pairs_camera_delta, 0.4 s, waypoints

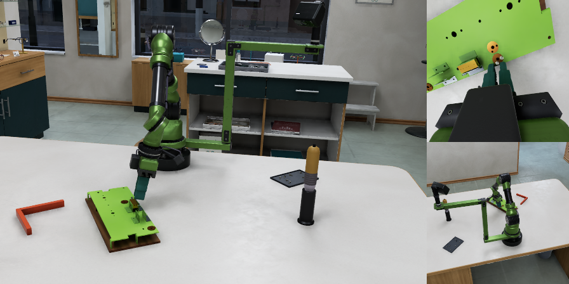R -215 152 1330, -25 93 25, -22 -31 92, 10. Camera 612, 4 -95 -31

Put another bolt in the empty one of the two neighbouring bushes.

position x=+1 y=-17 z=-6 grip=+17
